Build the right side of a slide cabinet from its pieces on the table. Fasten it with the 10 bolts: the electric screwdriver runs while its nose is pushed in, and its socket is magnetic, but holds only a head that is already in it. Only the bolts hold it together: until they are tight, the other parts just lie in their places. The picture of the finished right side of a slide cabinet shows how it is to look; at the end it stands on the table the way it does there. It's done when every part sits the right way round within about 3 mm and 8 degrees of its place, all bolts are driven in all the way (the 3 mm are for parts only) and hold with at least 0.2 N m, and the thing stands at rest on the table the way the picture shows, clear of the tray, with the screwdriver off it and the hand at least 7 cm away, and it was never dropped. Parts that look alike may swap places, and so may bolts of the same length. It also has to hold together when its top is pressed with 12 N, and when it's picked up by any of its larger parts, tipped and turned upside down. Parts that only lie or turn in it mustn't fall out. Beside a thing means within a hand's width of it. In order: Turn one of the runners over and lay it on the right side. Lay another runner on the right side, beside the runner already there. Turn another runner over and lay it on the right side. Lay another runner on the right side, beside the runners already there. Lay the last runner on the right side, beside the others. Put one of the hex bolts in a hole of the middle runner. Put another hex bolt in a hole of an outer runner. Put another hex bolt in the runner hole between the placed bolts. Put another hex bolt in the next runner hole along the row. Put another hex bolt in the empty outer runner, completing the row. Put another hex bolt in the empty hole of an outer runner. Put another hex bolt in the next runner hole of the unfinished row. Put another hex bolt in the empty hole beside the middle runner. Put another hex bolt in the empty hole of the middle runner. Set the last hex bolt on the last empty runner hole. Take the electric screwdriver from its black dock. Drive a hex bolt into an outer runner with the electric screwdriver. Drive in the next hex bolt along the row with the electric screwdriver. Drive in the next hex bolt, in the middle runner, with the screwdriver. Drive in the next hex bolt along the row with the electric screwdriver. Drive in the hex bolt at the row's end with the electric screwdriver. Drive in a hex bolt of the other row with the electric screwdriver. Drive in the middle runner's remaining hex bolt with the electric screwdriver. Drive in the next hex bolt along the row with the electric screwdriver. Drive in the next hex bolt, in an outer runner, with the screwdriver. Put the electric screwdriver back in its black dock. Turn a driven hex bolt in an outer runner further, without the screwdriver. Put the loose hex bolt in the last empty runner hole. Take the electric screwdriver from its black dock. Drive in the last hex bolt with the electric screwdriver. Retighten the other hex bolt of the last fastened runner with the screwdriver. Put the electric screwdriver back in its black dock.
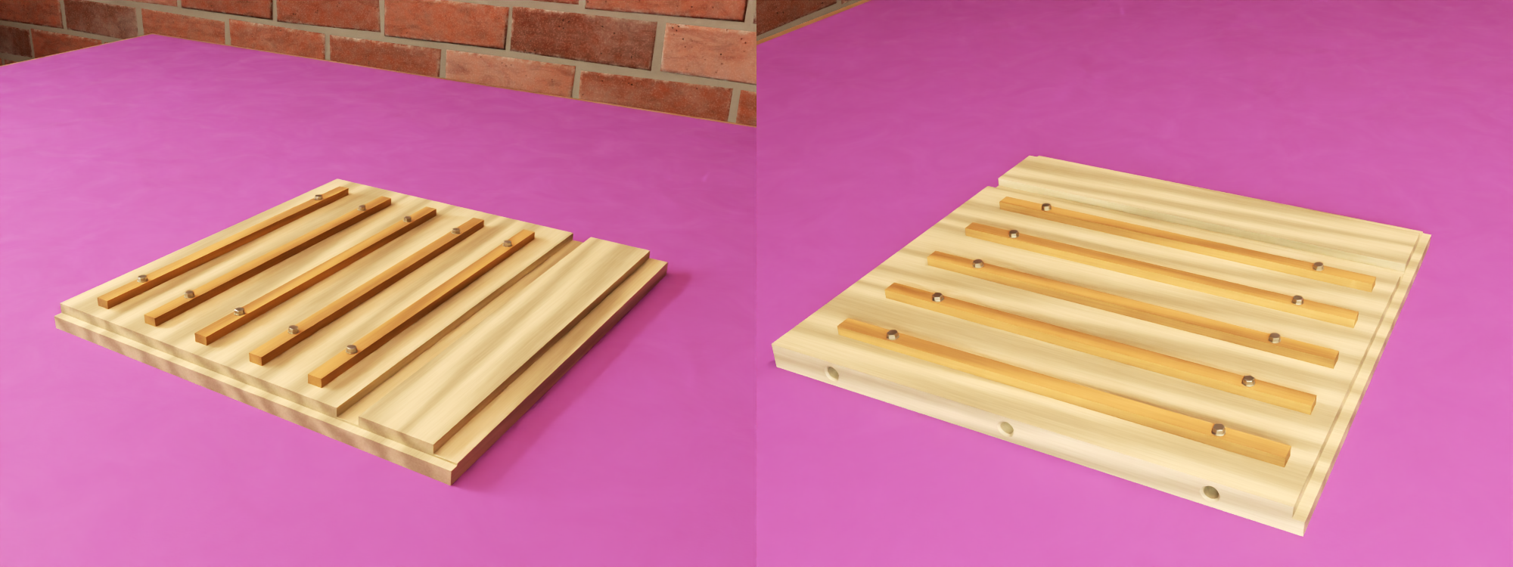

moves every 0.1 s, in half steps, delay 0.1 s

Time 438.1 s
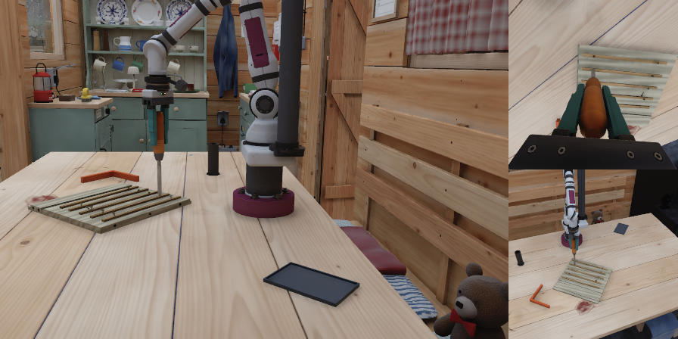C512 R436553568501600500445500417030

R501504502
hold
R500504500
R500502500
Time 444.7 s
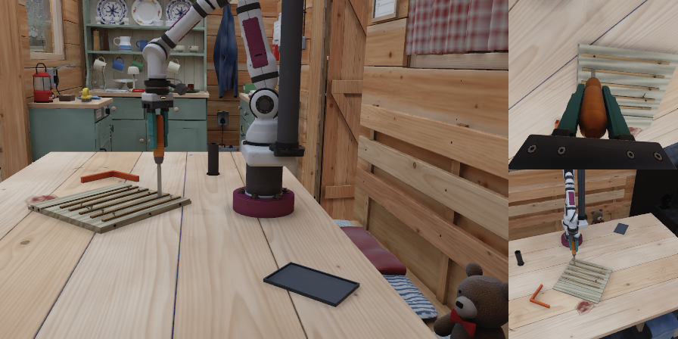C512 R436555568501600500445500417030

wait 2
R500504500
R500500500
R500496500
R500494500
R500494500
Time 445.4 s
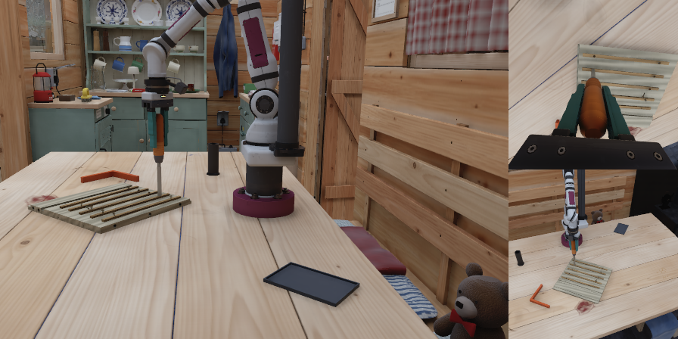C512 R436554568501600500445500417030

R498494501
R498492501
R500490500
R502490499
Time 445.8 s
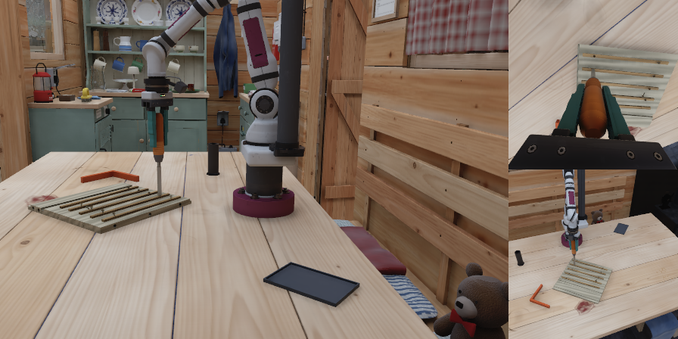C512 R436553568501600499444500417030

R502492499
R502492499
R504488498
R509486496
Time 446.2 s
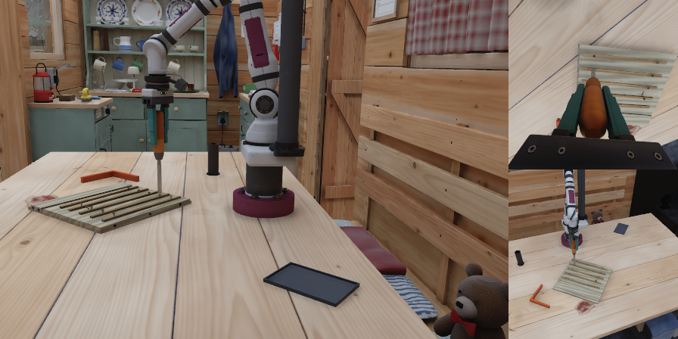C512 R436552568501600500445500417030

R517486490
R524488485
R527492481
R525496482499502498500
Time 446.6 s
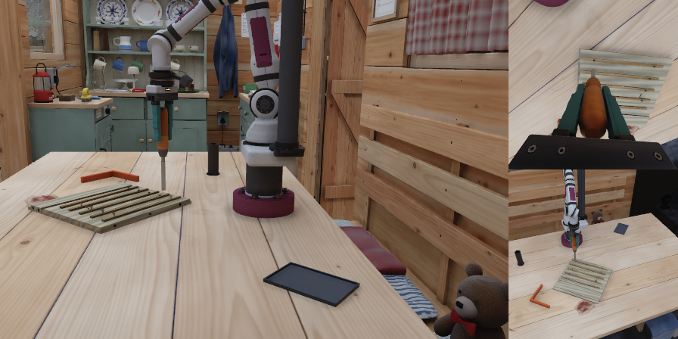C512 R440549566501600500445500417030

R516498486
R507498492499500498500
hold
R500498500
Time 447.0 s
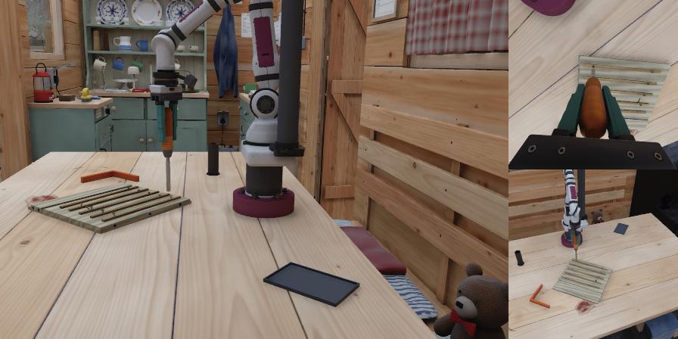C512 R443549563502600500444501417030

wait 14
R502500499
R505502498
R507504497
R509506496
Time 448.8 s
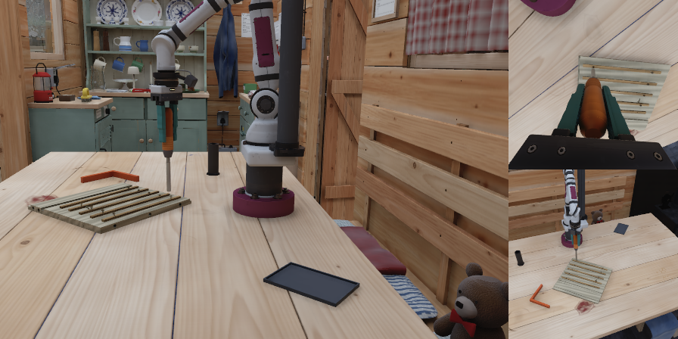C512 R443549563502600500444501417030

R509506496
R505506496
R501506497
R500504500
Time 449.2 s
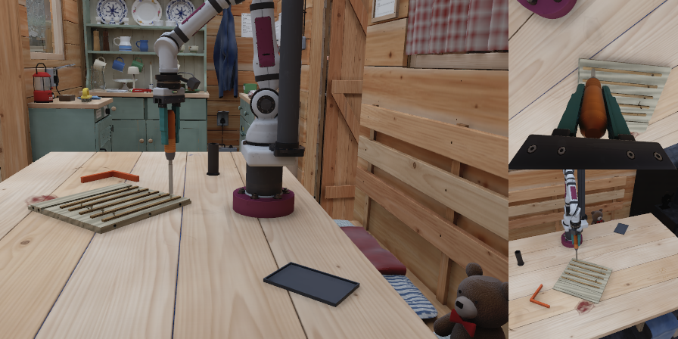C512 R445551563502600500444501417030

R501502502
R501502502
R500504500
R499504498
